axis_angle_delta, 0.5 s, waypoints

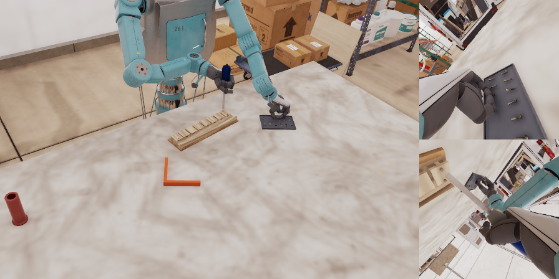R 486 -13 172, 94 -34 -5, 34 94 -2, 0, tips 37 63 103, 19 34 73, 6 33 72. L 581 209 1, 0 0 -100, -20 -98 0, 0, tips 18 -39 106, 19 -52 108, 6 -44 66. Base. Camera 1548 -922 1060, -61 47 -64, 57 82 6

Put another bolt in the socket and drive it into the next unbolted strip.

right position: 0.0 0.0 0.1; rotation: 0.39 0.92 0.00 0.3; thumb: -0.2 0.2 -0.1; index: 0.2 1.2 -1.9; middle: 0.0 1.1 -1.6
left position: 0.1 0.0 1.3; thumb: 0.0 -0.2 -0.1; index: 0.0 0.1 0.0; middle: 0.0 0.0 0.3
